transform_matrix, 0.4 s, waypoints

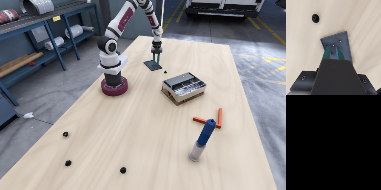R 192 344 28, 3 -6 -100, -94 -35 0, 20. Camera 400 -648 591, -23 71 -66, 95 30 0
matrix: 0.353 -0.935 0.025 0.192 -0.933 -0.354 -0.062 0.344 0.067 -0.001 -0.998 0.028; gripper: 0.020

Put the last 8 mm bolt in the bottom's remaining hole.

matrix: 0.374 -0.927 0.016 0.191 -0.927 -0.375 -0.028 0.344 0.032 -0.005 -0.999 0.024
